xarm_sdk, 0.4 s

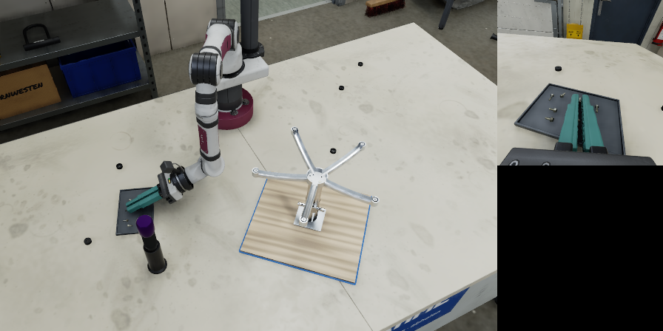R 250 -389 17, -12 -92 -37, -99 12 1, 5. Camera 1041 -421 1014, -59 28 -75, 43 90 0
arm.set_servo_cartesian([250.2, -389.4, 17.1, 179.0, -68.5, -96.2])
arm.set_gripper_position(55)

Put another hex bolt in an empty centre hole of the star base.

arm.set_servo_cartesian([250.8, -386.0, 26.5, 180.6, -68.4, -98.1])
arm.set_gripper_position(0)
